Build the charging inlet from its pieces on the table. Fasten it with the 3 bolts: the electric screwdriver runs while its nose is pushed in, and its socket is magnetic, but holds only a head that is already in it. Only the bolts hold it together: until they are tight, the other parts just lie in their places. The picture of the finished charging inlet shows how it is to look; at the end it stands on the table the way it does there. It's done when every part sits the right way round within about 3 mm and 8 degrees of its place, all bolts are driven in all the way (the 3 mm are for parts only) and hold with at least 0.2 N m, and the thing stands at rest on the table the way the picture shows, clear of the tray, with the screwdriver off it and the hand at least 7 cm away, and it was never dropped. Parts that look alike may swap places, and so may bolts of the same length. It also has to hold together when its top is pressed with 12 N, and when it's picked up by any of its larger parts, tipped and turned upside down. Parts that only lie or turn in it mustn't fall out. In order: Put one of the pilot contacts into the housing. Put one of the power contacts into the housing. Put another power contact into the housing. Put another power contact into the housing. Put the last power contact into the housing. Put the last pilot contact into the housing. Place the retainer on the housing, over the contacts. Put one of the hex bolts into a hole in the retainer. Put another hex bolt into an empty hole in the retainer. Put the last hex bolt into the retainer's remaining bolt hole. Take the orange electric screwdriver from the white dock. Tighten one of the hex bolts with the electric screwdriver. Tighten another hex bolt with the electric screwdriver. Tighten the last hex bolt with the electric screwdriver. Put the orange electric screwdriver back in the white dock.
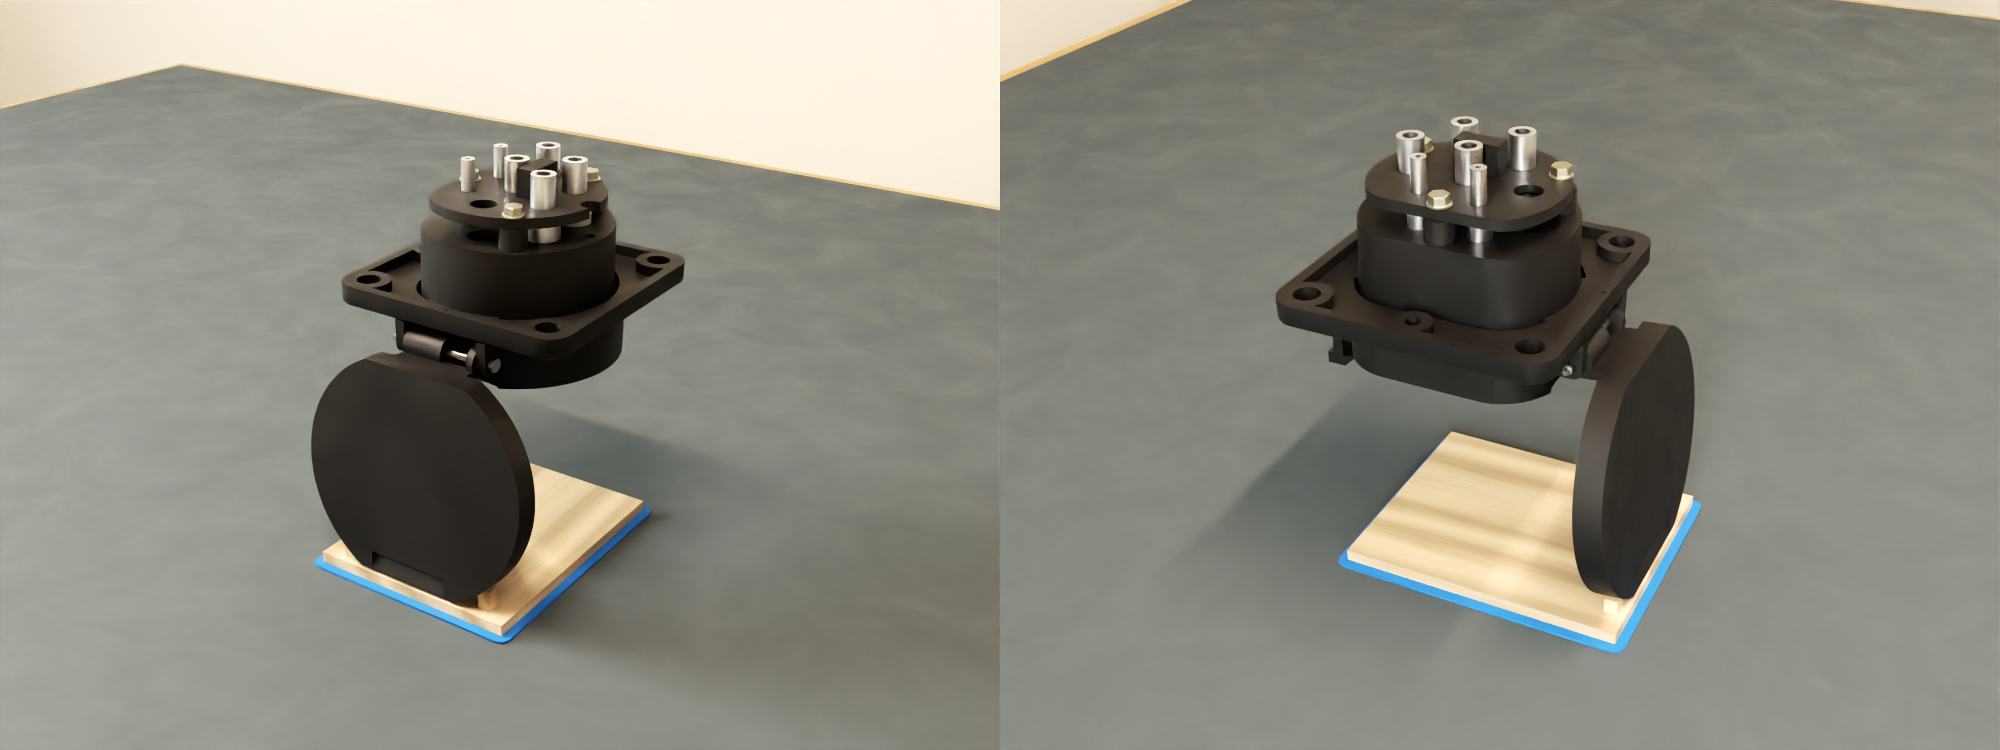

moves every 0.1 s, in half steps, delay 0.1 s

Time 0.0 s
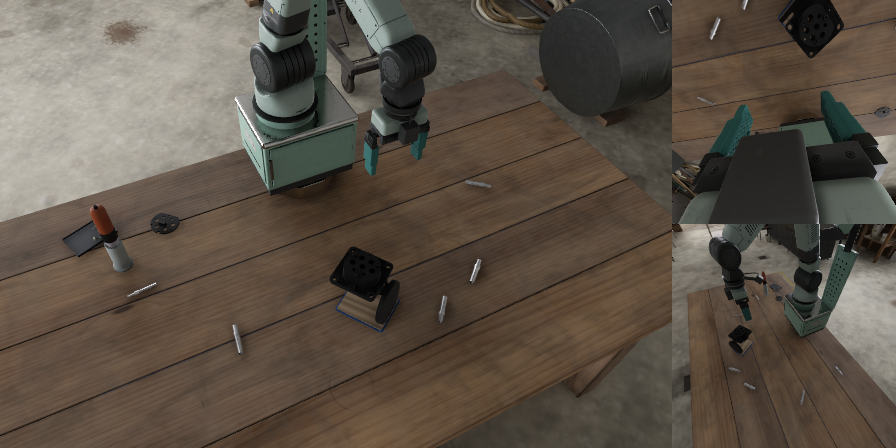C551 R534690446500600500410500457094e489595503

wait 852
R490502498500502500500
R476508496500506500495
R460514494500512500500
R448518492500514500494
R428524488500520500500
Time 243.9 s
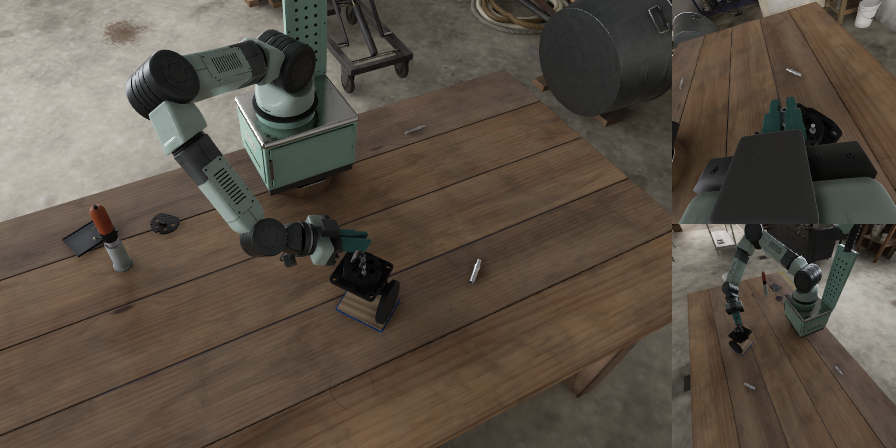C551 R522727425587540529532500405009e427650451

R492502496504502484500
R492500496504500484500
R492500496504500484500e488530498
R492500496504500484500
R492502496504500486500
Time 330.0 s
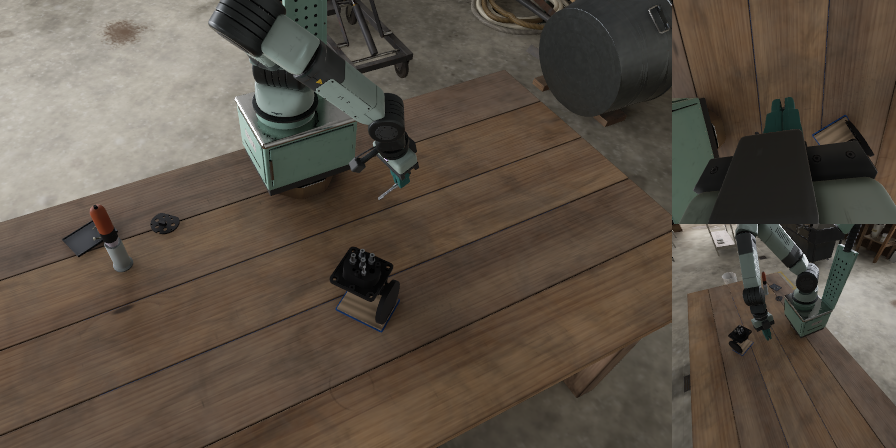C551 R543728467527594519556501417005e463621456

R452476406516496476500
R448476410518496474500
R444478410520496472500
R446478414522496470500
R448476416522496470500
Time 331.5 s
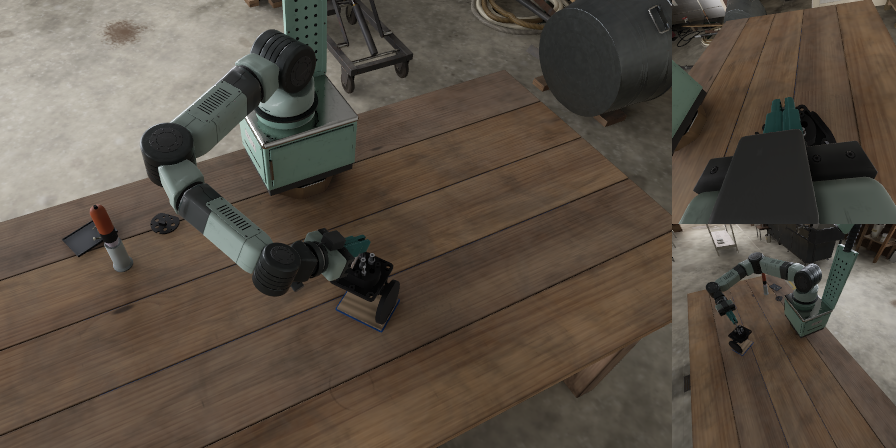C551 R521725421572540557562500422005e423688446

hold
hold
hold
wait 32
R498502498502500496500
R494504496504500492500
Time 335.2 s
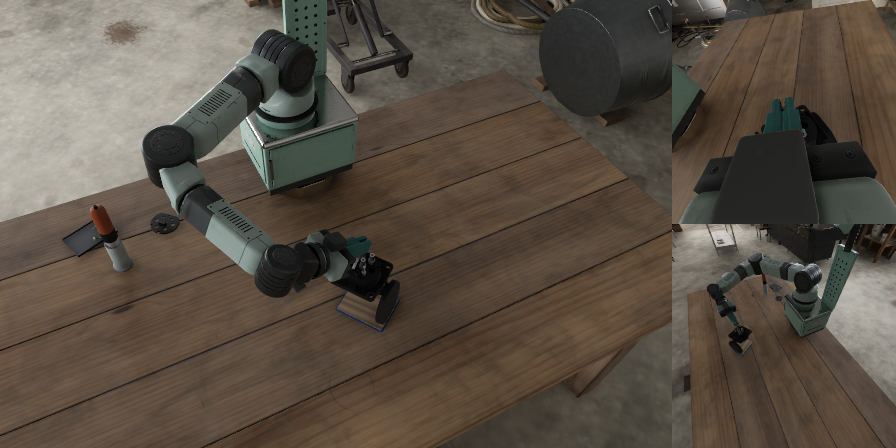C551 R521726422572540557562500422005e423688446

R492504494506500490500
R494504494
R498506498502500498500
R502506502
R504504504
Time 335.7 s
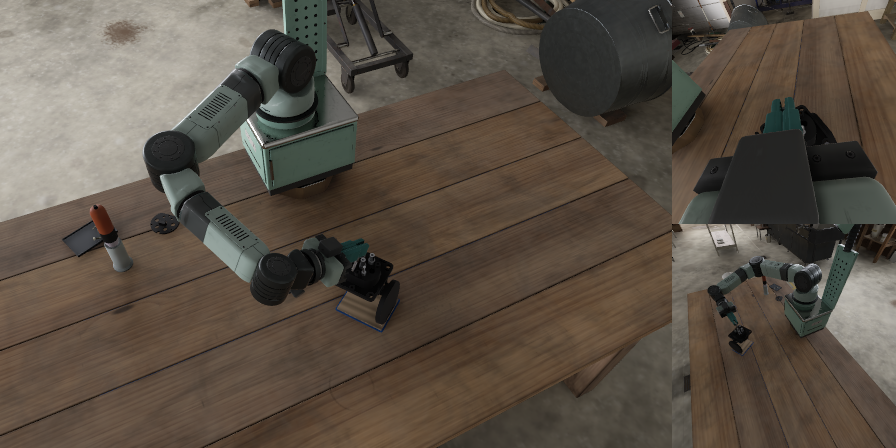C551 R520727421574534558562499422005e423692447

R504502504
R504502504502500498500
R500502500504500494500
R496500498508500490500
R494500496510500488500
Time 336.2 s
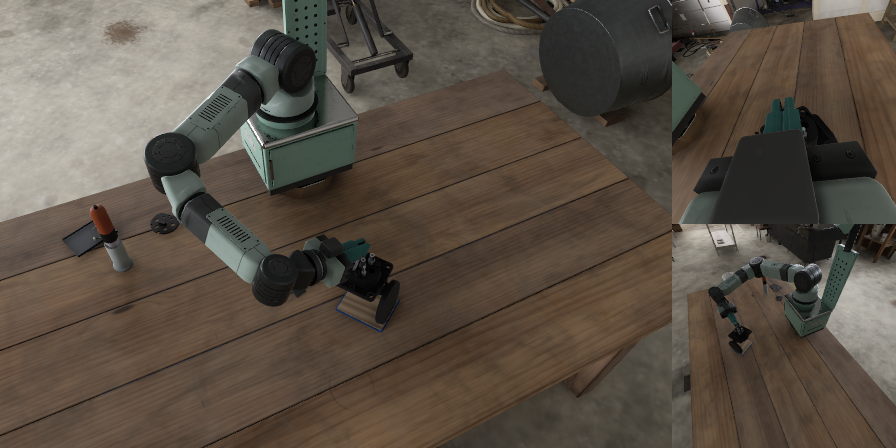C551 R521728422575532559562500422005e423694447

R494500494512500486500
R494502494512500486500
R494502494510500486500
R494502496510500486500
R494502494510500488500
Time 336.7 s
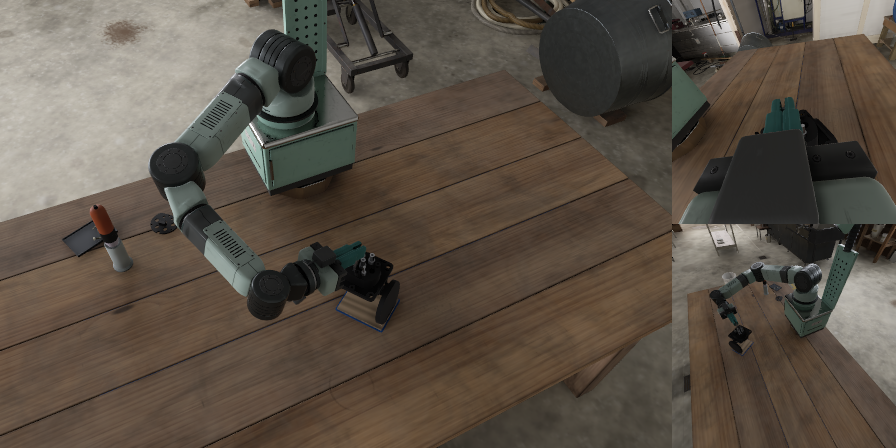C551 R519728420577517561562500421005e424701447

R494504494510500488500
R494504494508500488500
R494504496508500490500
R496506496506500492500
R498510498504500494500e506506498
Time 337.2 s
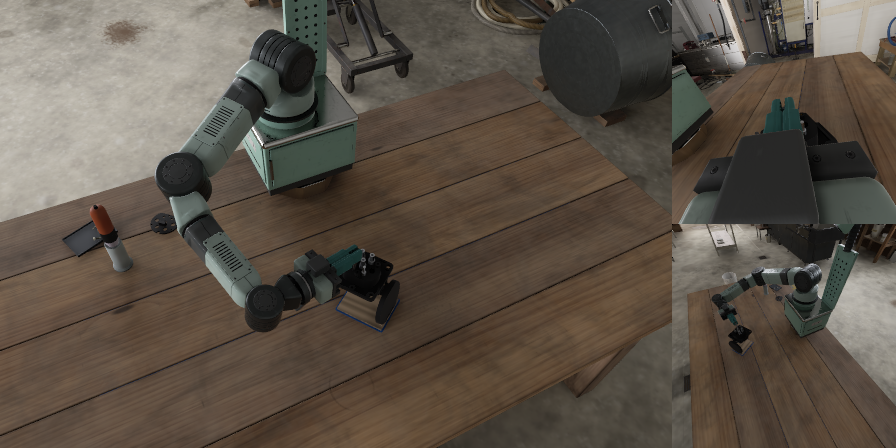C551 R517729419578504562562500421005e426708448

R498510500
R500512500
R500512500e502498498
R500512500
R500512500
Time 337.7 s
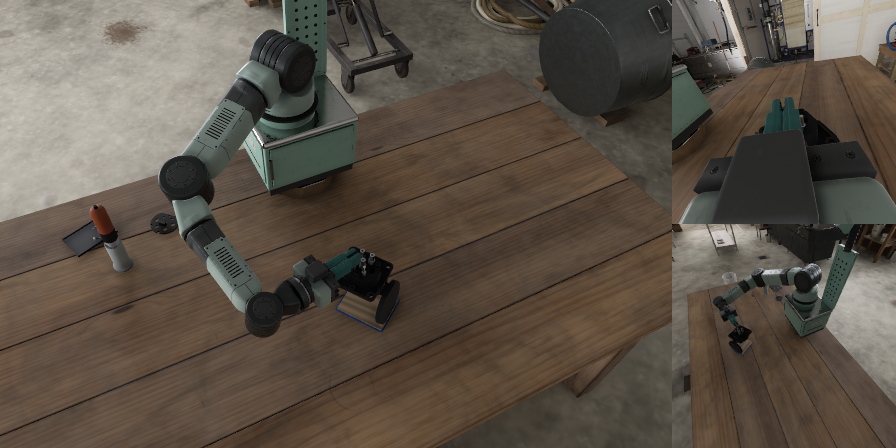C551 R517731418579501562562500421005e427709448

R500514500
R498512500
R498512500e504498496
R498512500
R500512500
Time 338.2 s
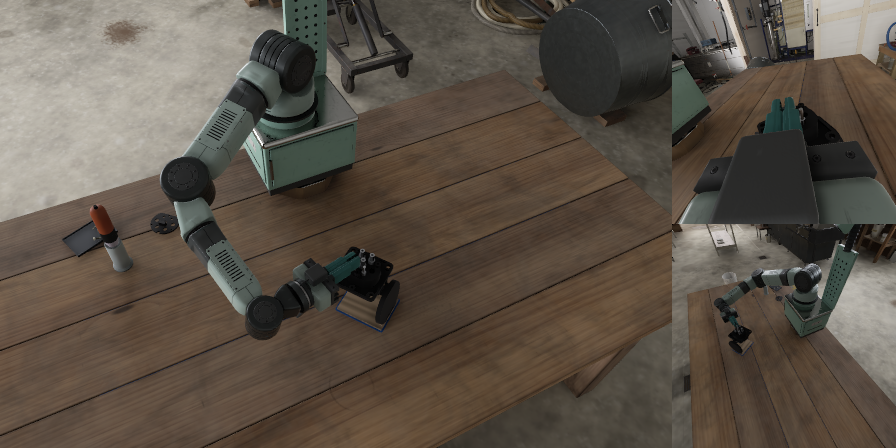C551 R516735418579501562562499421005e428710447

R500512500e504494496
R500510500
R498506500
hold
hold
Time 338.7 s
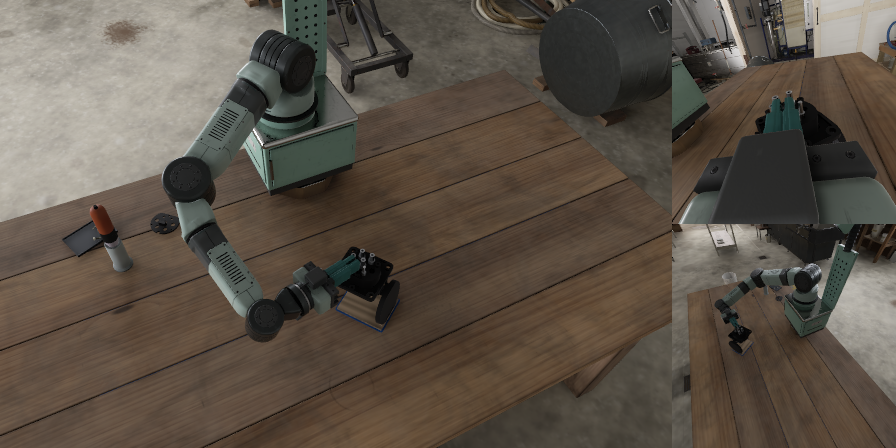C551 R516737419579501562562500421005e428709447

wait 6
R500502500500500500514
R500502500500500500505
hold
hold
hold
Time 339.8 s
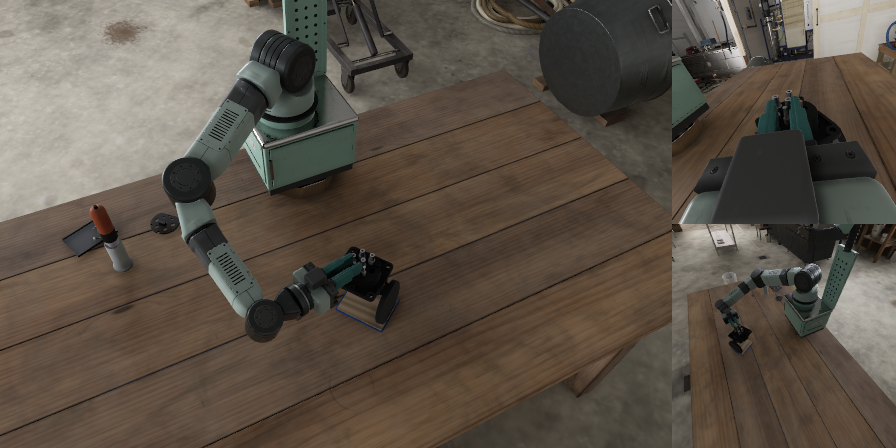C551 R516737419579501562562499421015e428709447

hold
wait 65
R500498500
R498490498
R496478496500500502500
R492458492496500506500
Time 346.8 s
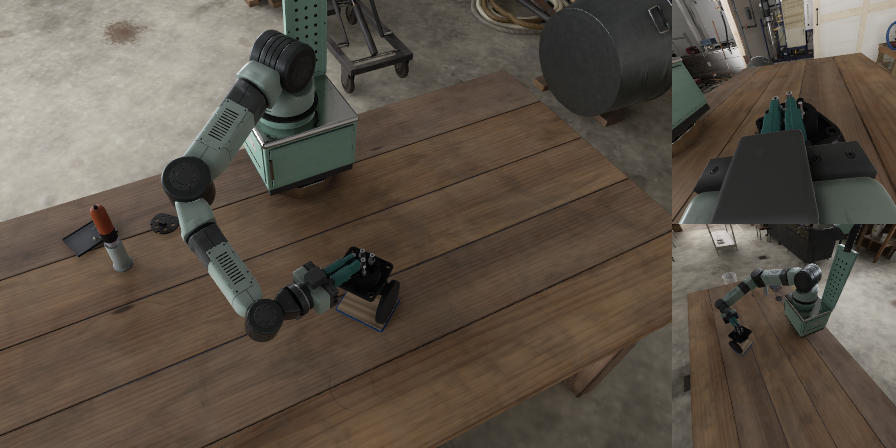C551 R516736418579501562562499421009e428709447

R488444492492500510505
R474452500488508516500
R460472508486516520506
R446502520486524522500
R440526526486528522505
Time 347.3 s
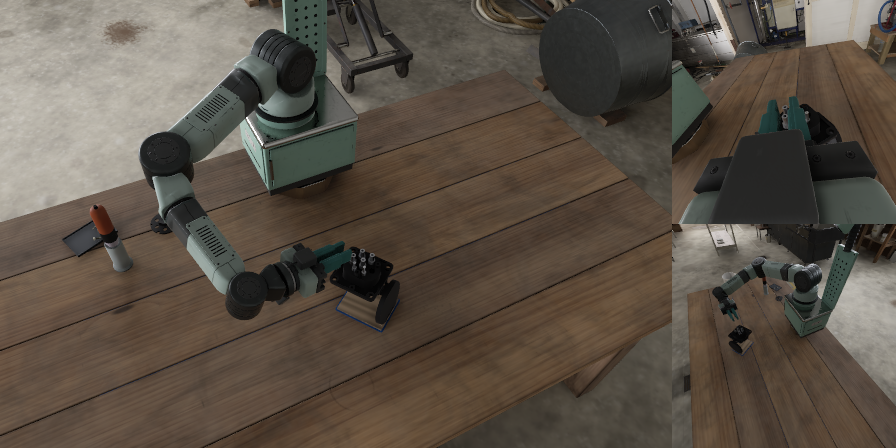C551 R510726418582517555556500417015e419696450

R436538528488532524500
R438540528490530522504
R436538528490530522500
R436536530492530524505
R432534530494530526500
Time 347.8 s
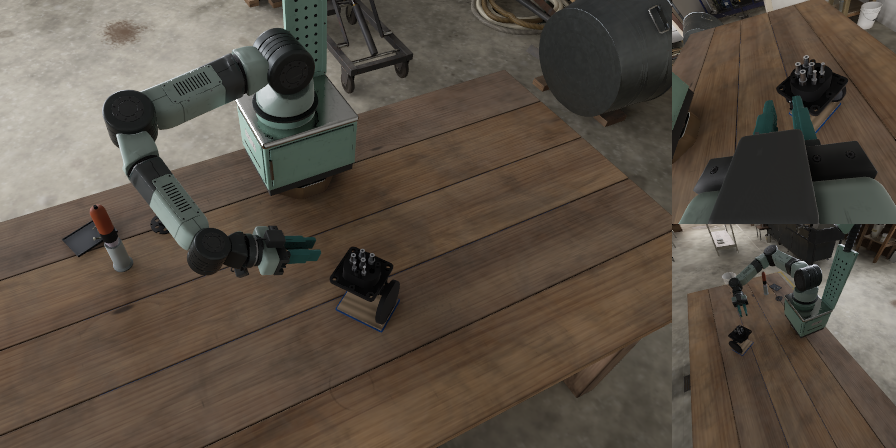C551 R493736426588539528530500405029e399685470

R430532532494528526505
R428528534496528526500
R424526536498528526506
R418522540498528528500
R416518544500526528506
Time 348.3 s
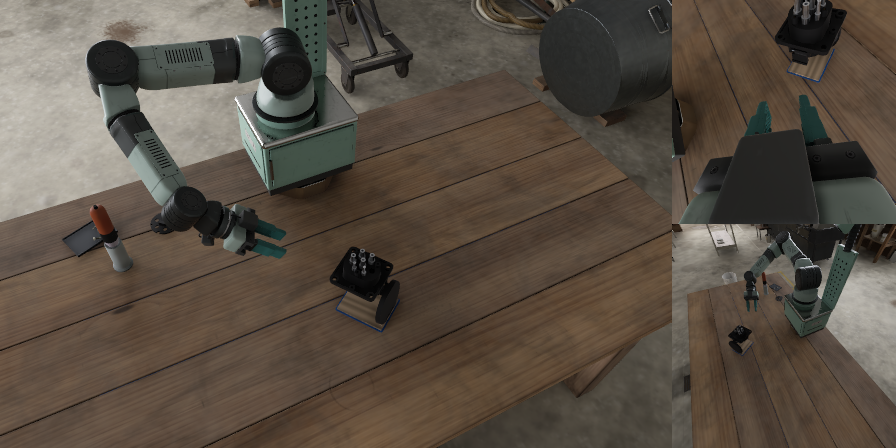C551 R474744435580559504504500400040e389670491

R410514546502526530500
R408508546502524530507
R404502548504522532500
R400500552506520534507
R396498554508518534500
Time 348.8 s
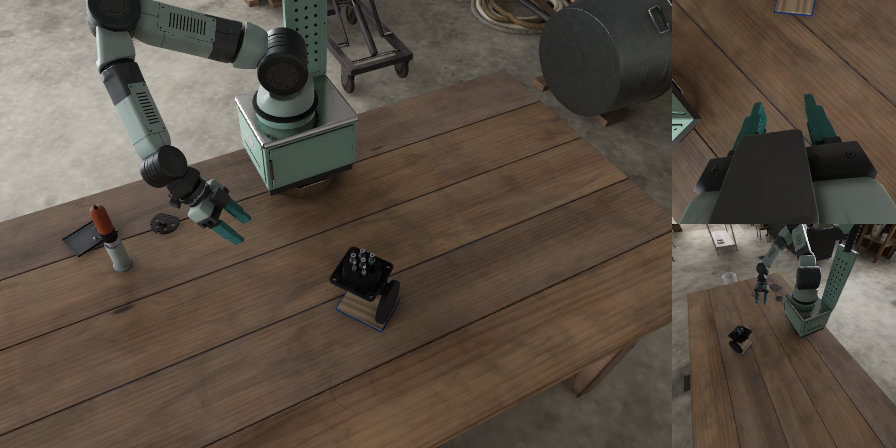C551 R450746447560579489482500402060e390648509

R396498554508514534506
R392498556510512536500
R396498556512510536507
R396500556512506534500
R394502558512502536506e536456504
